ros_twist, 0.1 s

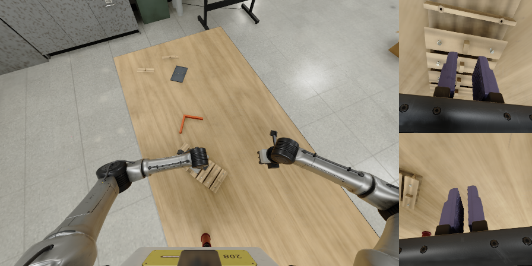R 342 -301 949, 1 0 -100, 0 -100 0, 10. L 335 2 851, 0 0 -100, 81 -59 0, 24. Base. Head 0 69. Camera 216 0 1612, 37 0 -93, 0 -100 0

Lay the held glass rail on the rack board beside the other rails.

right_twist: {linear: {x: 0.000, y: 0.000, z: 0.000}, angular: {x: 0.00, y: 0.00, z: 0.00}}
right_gripper: {position: 0.010}
left_twist: {linear: {x: -0.003, y: 0.000, z: -0.094}, angular: {x: 0.00, y: 0.00, z: 0.00}}
left_gripper: {position: 0.024}
cmd_vel: {linear: {x: 0.000, y: 0.000}, angular: {z: 0.00}}
head: {pan: 0.00, tilt: 0.00}
